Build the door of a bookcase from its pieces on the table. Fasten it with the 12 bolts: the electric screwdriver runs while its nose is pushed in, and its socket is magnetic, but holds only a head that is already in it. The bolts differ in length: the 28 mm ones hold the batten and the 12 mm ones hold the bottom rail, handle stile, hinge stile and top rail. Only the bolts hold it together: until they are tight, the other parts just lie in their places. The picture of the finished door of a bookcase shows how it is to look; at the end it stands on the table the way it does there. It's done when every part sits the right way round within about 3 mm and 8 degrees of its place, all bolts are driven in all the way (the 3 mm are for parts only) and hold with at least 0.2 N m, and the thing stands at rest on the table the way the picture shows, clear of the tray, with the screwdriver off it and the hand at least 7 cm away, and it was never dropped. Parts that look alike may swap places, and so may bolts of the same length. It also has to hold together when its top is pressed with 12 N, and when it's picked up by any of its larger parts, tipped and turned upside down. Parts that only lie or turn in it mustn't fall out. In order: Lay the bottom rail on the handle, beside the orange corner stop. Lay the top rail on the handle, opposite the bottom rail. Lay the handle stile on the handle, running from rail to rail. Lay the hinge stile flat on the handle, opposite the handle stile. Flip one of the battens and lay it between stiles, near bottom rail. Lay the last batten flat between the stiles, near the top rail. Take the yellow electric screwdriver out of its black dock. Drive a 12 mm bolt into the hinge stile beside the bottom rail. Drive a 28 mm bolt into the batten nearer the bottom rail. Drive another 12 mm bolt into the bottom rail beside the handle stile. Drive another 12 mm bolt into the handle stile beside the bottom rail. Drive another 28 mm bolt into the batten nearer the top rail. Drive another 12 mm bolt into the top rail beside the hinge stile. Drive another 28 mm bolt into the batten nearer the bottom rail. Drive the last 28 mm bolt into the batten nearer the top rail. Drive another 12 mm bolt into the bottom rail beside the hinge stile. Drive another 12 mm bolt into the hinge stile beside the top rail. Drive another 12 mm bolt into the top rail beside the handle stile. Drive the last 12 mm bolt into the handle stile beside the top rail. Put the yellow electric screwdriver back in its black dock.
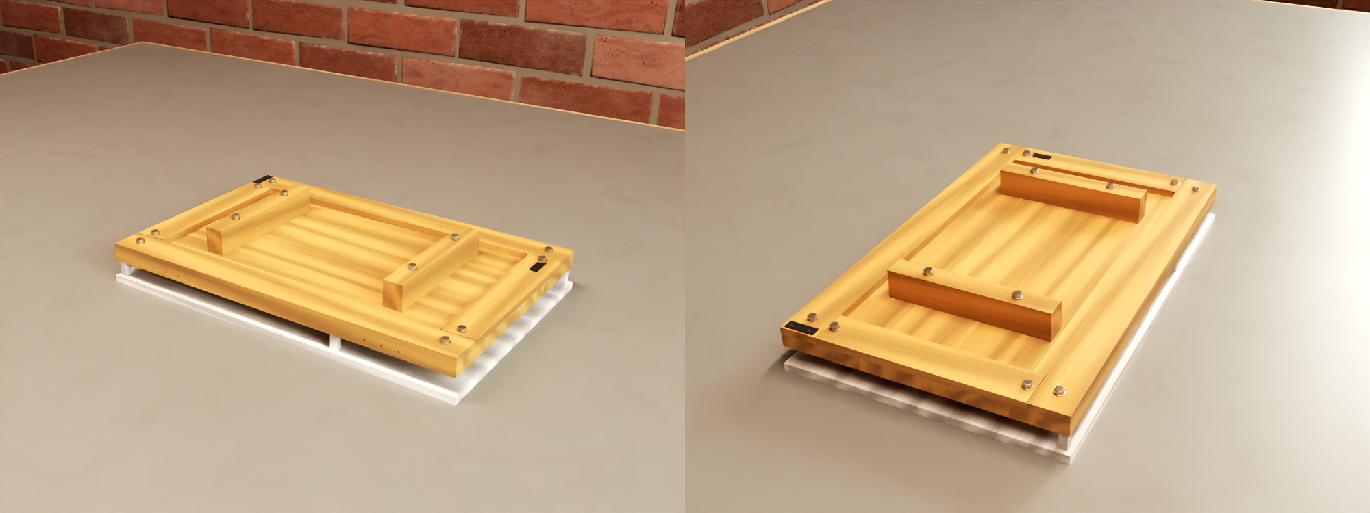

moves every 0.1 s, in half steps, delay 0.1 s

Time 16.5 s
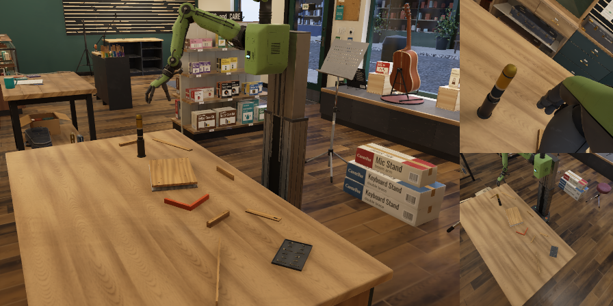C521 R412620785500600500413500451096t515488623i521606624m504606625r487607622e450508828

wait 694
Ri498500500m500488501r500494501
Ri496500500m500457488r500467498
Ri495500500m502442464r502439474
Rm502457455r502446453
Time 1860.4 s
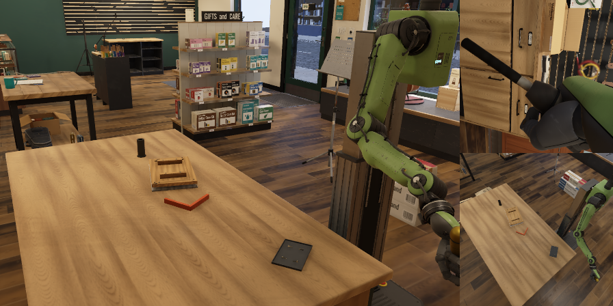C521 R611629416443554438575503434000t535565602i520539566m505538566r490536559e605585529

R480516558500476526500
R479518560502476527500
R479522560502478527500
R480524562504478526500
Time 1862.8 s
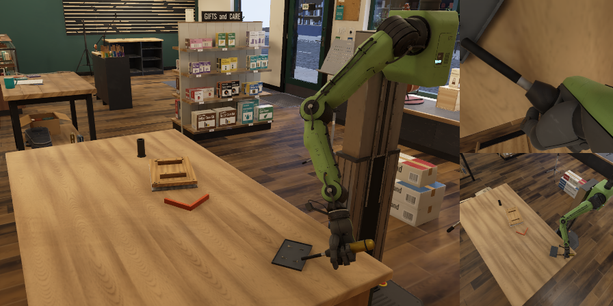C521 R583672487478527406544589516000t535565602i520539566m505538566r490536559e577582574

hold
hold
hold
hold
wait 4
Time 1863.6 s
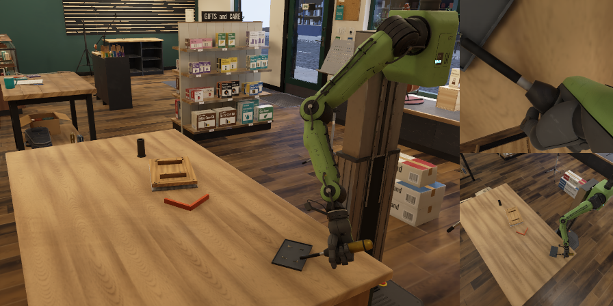C521 R582673488479528406543589517000t535565602i520539566m506538566r490536559e577582575

hold
hold
hold
hold
Rm500508494
hold
hold
hold
hold
Rr500508495
hold
hold
hold
Rr499508494
hold
hold
hold
Ri500508491
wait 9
Rm500508495
Ri501508491
hold
hold
hold
hold
hold
hold
hold
Rm500508494
hold
hold
hold
hold
hold
hold
hold
hold
Rr499507493
Ri501508491
hold
hold
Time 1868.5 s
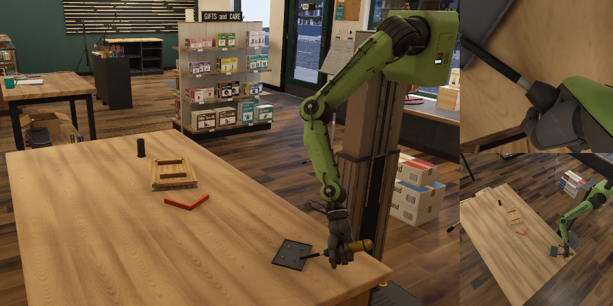C521 R582673488479528406543589517000t535565602i520539566m506538566r490536559e577582575

Rr499508494
hold
Ri501508492
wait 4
Rm499508495
hold
hold
hold
Rm500508495
Rr499508495
hold
hold
Rr500508494
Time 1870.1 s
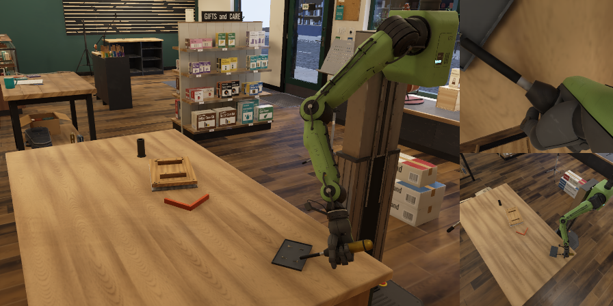C521 R582673488479528406543589517000t535565602i520539566m505538566r491536560e577582575

hold
hold
hold
Rm501508494
hold
hold
Rm500508494
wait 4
Rm499508494
hold
hold
Rr499507493
Ri500508491
hold
hold
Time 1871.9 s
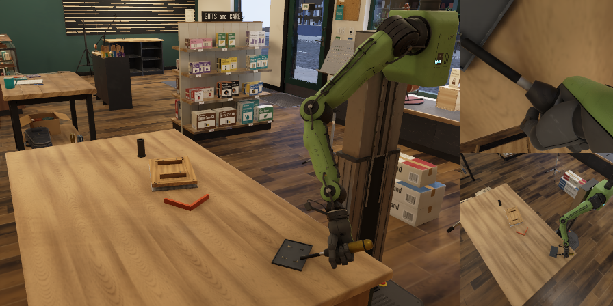C521 R582673488479528406543589517000t535565602i520539566m505538566r490536559e577582575

Ri501508491
Rr499508494
hold
hold
Rm500508495
hold
hold
hold
hold
Rm501508494
hold
hold
Rm500508495
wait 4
Rr500508495
Ri501508492
Rm499508495
hold
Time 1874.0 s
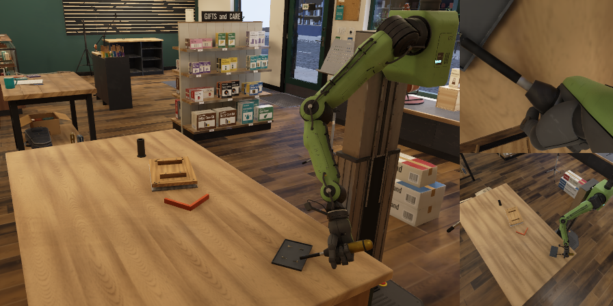C521 R582673488479528406543589517000t535565602i520539566m506538566r491536560e577582575

hold
Rm500508494
hold
hold
Ri501508491r499508494
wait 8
Rr499507493
hold
hold
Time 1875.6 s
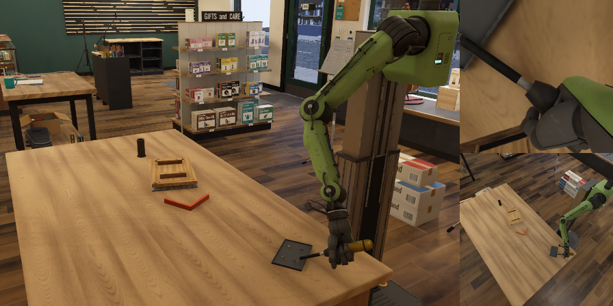C521 R582673488479528406543589517000t535565602i520539566m505538566r490536560e577582575

hold
hold
hold
hold
Rr499508494
hold
hold
hold
hold
Ri500508491
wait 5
Ri501508491
hold
Rm501508494
hold
hold
Rr500508495
hold
hold
Rm499508495
hold
hold
Rr499508494
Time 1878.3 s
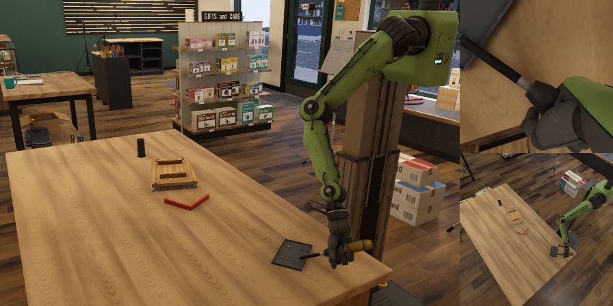C521 R582673488479528406543589517000t535565602i520539566m505538566r490536560e577582575

Rm500508494
hold
hold
hold
hold
hold
hold
hold
hold
Ri501508492
hold
hold
hold
hold
hold
hold
hold
Ri501508491
Rr499507493
hold
hold
hold
hold
hold
hold
Rr500508494
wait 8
Rr499508495
R500500504
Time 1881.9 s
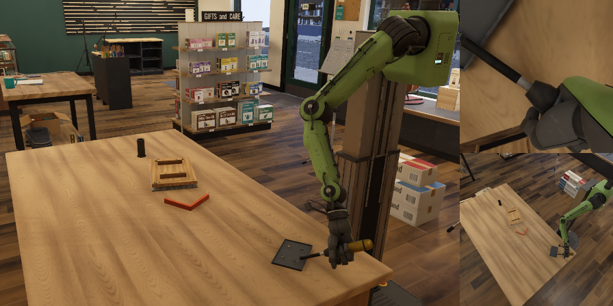C521 R582673488479528406543589517000t535565602i520539566m505538566r491536559e577582575

R497510503501500502500m501508495
R497516503
R497510503
R496502506
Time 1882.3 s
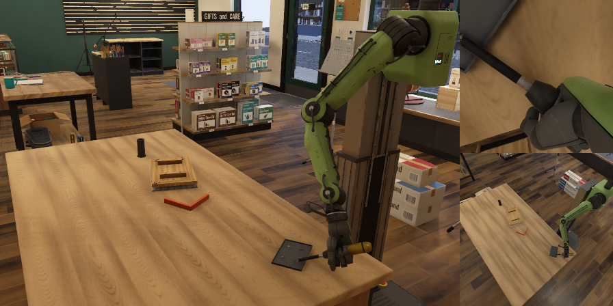C521 R582675488478527406542589516000t535565602i520539566m506538566r490536560e579584574

R496496506
R496496506m499508494
R498498505
hold
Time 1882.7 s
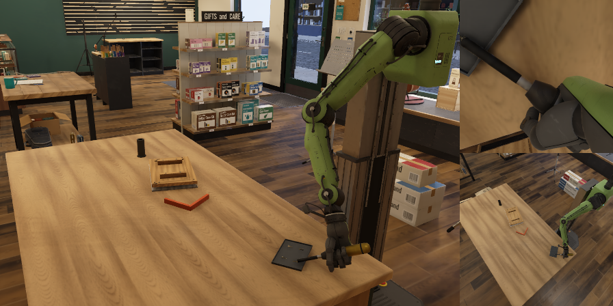C521 R581675488478527406542589516000t535565602i520539566m506538566r490536560e579584574

R500500504
hold
R500500504
R500498506r499508494
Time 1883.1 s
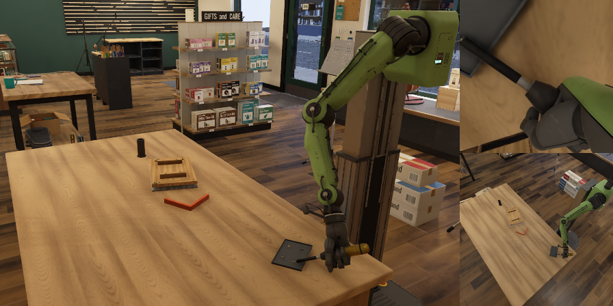C521 R580676488478527406542589516000t535565602i520539566m505538566r490536560e579584574

R502498510502496499500
R501498513500494500500
R498498512500494500500
R494496511
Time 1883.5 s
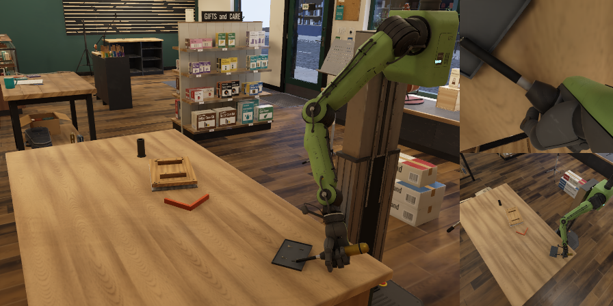C521 R580676489480527406541589516000t535565602i520539566m505538566r490536560e579584575

R490496508
R490498506
R490498506
R492496506
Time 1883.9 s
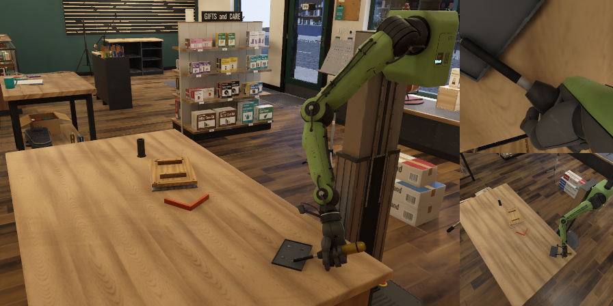C521 R578676490481526405541590517000t535565602i520539566m505538566r490536560e578583575

R496496506
hold
hold
hold
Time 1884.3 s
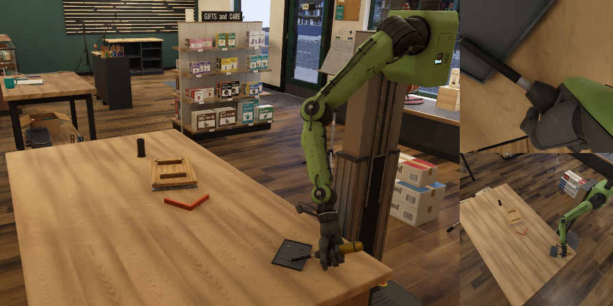C521 R577676490481526405541590517000t535565602i520539566m505538566r490536560e578582575

Ri500508492
Rr499507493
hold
hold
Rm501508495
hold
hold
hold
Ri501508491r500508494
Rm500508494
hold
hold
hold
Rm499508495
hold
hold
hold
hold
Rm500508494
hold
hold
hold
Rr499508494
hold
hold
hold
hold
Ri501508492
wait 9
Ri501508491
hold
hold
hold
hold
hold
hold
Rm501508495
hold
hold
hold
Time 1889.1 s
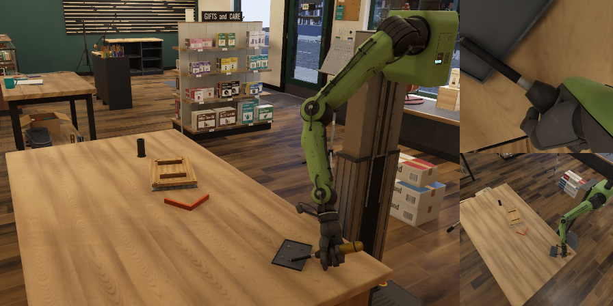C521 R577676490481526405541590517000t535565602i520539566m505538566r490536559e578582575

hold
Rm499508494
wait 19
Rm501508495
hold
hold
hold
hold
Rm499508495
hold
hold
R500496504501500497500m500508494
R498496505
R493496505
R491496504
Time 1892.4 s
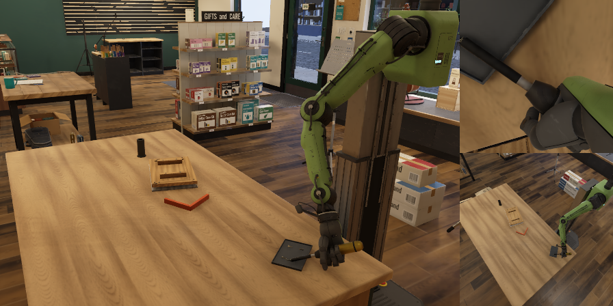C521 R577676491481526405542589517000t535565602i520539566m505538566r490536560e578582575

R489498505
R488498507
R488498503502502499500
R488498498502506499500
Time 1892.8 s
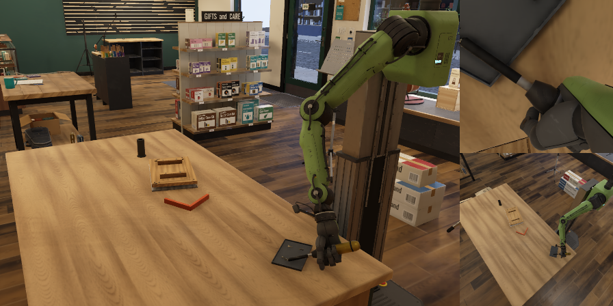C521 R574676491481526405542589517000t535565602i520539566m505538566r490536560e577582575

R489498494504508498500
R486498493504510498500
R487498495504508498500
R488498498502508499500
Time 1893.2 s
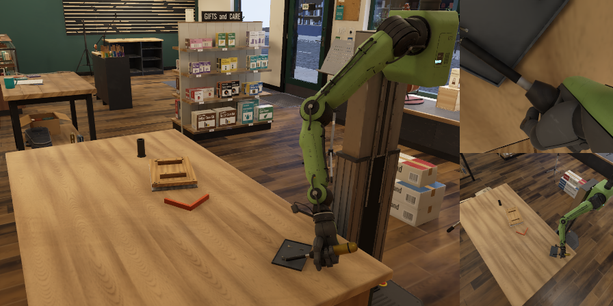C521 R571676490476527407543589515000t535565602i520539566m505538566r490536560e577582573

R494498500
R498496501501502497500i500508492
hold
hold
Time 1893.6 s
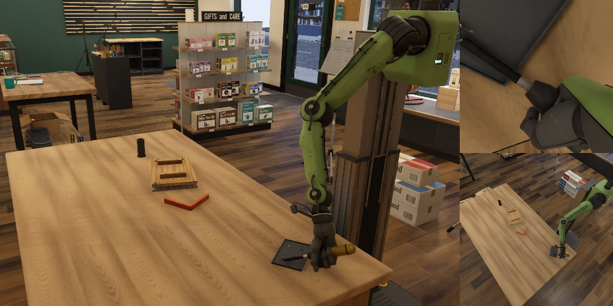C521 R569676489473528408544589514000t535565602i520539566m505538566r490536560e577582572

hold
hold
hold
hold
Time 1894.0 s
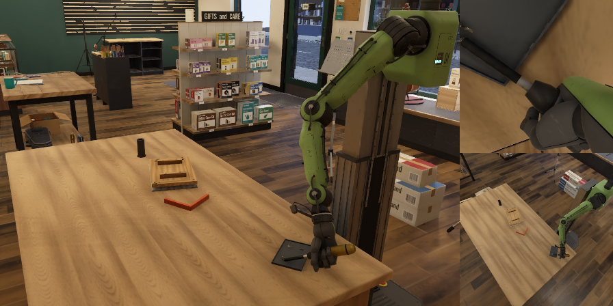C521 R569676489473528408544589514000t535565602i520539566m505538566r490536560e577582572

hold
hold
Ri501508491
hold
R502498504
hold
hold
hold
hold
hold
hold
Ri501508492
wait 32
Ri502508491
hold
hold
hold
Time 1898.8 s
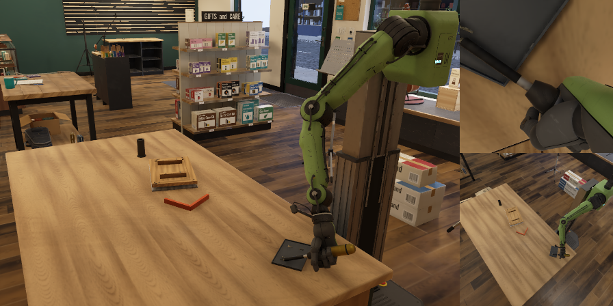C521 R569676489473528408544589514000t535565602i521539566m505538566r490536560e577582572

Ri501508491
hold
Ri500508491
hold
hold
hold
hold
hold
hold
hold
hold
hold
hold
hold
Ri501508492
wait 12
R498498501502502499500
R493498499502504499500
R489498500502504499500
R489498505
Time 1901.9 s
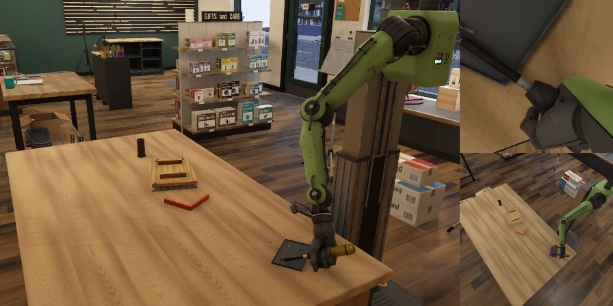C521 R569676489471528408544589513000t535565602i520539566m505538566r490536560e577582572

R490498506501502497500
R490498508
R490498508
R490498508
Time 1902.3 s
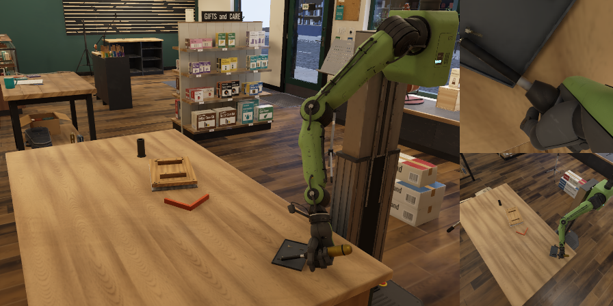C521 R566676489470528409545589513000t535565602i520539566m505538566r490536560e577581572

R493498505502500499500
R497498503
R499498503
R499498503
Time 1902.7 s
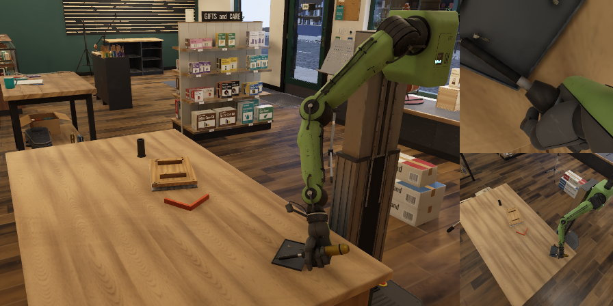C521 R565676490470529409544589513000t535565602i520539566m505538566r490536560e576581572

R499498503
hold
R499496503
R499494503
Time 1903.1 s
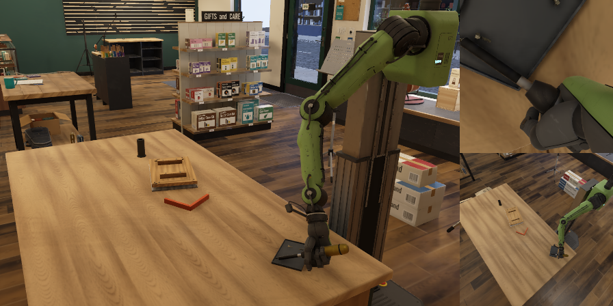C521 R564676490470529409544589513000t535565602i520539566m505538566r490536560e577581572

R499494503
R500494504
R503494503i500508491
R505492502
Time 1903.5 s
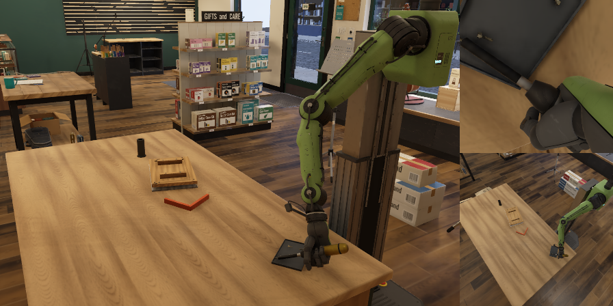C521 R564675490470529409545589513000t535565602i520539566m505538566r490536560e576580572

R507488501
R507482501502498499500
R507476501504498498500i501508491
R507474501
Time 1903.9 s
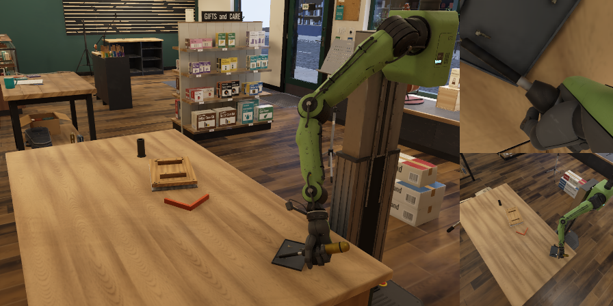C521 R565674489470529409545588514000t535565602i520539566m505538566r490536560e574579572

R503482503
hold
hold
hold
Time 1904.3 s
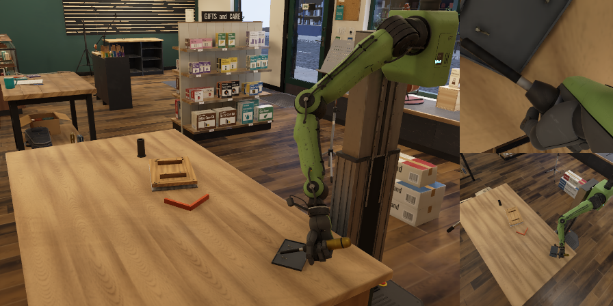C521 R565671489471530409545588515000t535565602i520539566m505538566r490536560e572576572

R503496503502500499500
hold
R502496504
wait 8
Rr500507493
hold
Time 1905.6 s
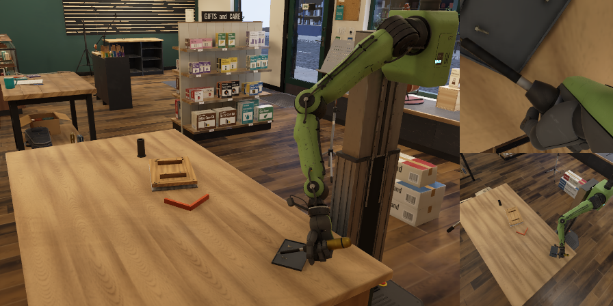C521 R566671489471530409545588515000t535565602i520539566m505538566r490536560e572576572

Ri501508491
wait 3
Rr499508494
hold
Rm500508495
hold
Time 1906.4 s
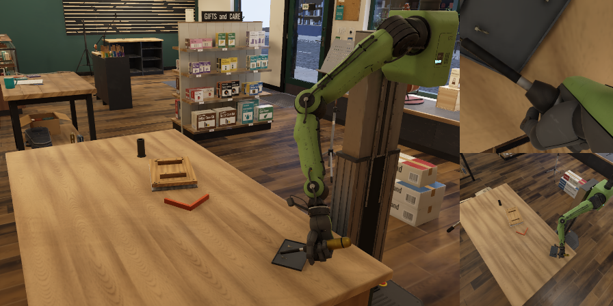C521 R566671489471530409545588515000t535565602i520539566m506538566r490536559e572576572

hold
hold
hold
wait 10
Rr499508495
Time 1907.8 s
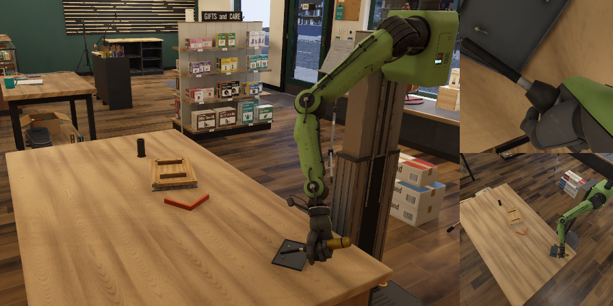C521 R566671489471530409545588515000t535565602i520539566m506538566r490536559e572576572

hold
hold
hold
hold
hold
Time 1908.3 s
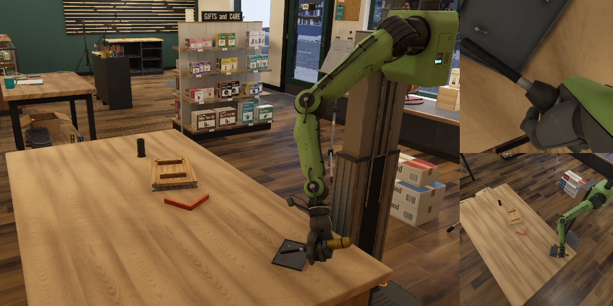C521 R566671489471530409545588515000t535565602i520539566m506538566r490536560e572576572

hold
Rr499508494
hold
hold
Rm499508494
hold
hold
Rm500508494
hold
Rr499507493
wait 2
Rr500508494
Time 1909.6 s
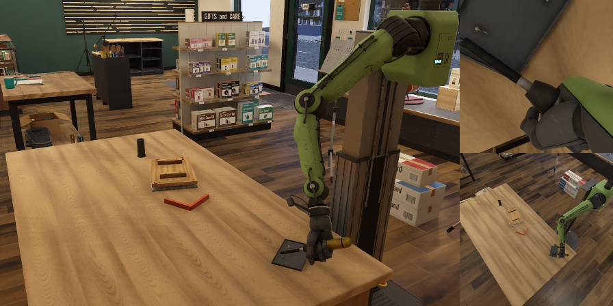C521 R566671489471530409545588515000t535565602i520539566m505538566r490536559e572576572

hold
R504488494500498496500
R511472480495496489500
R521454467492492481500m501508494
R529444460492488475500
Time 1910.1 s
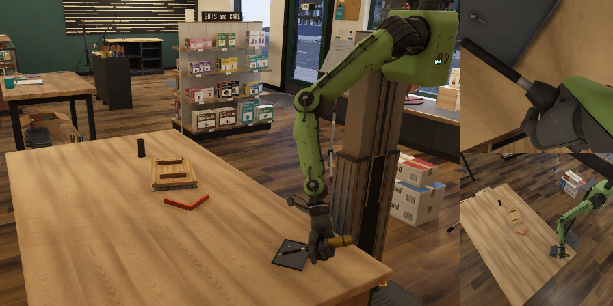C521 R567667486474529408549586513000t535565602i520539566m505538566r490536559e570575571

R536436455492486471500
R543436457493486466500
R550438458494486466500
R553444461496488465500
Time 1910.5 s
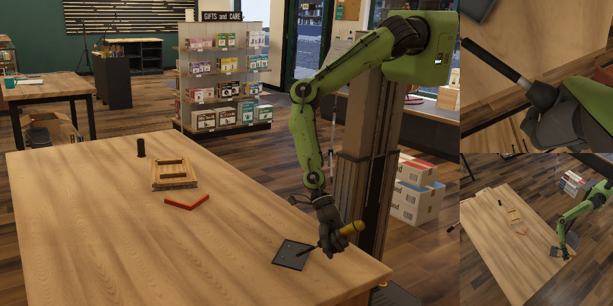C521 R575655477489527404565574513000t535565602i520539566m506538566r491536559e565567566

R555446460496490463500m499508495
R555448460496492463500
R556450458494494464500
R554454458492496464500
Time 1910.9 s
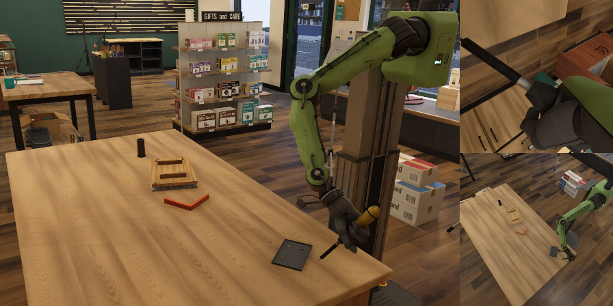C521 R587644468502525403582556516000t535565602i520539566m505538566r491536559e564563560

R552458459489500463500r499508494
R550464458489502463500
R550470458487504464500
R549476456488506466500
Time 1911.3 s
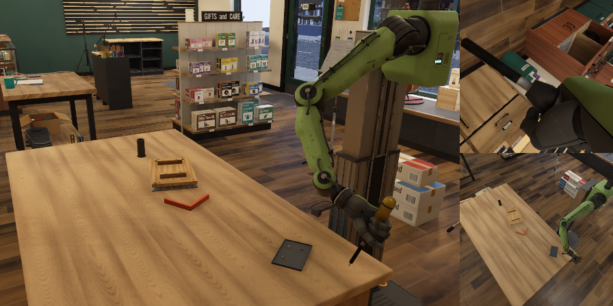C521 R598636459507516402593533513000t535565602i520539566m505538566r490536559e568568557

R548482459489508468500
R546490464492508471500
R541498473494508474500
R533500480496508480500m500508494
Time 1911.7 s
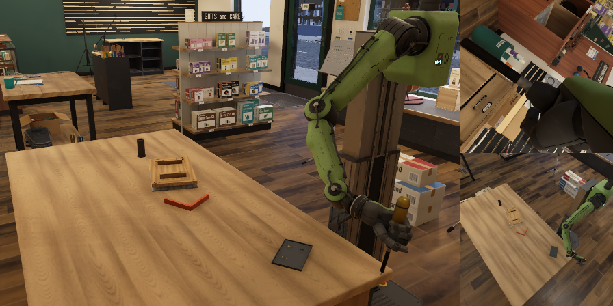C521 R608633451505507400599512505000t535565602i520539566m505538566r490536559e577578555

R521502487497504488500
R508500494500502496500
Ri501508492
hold
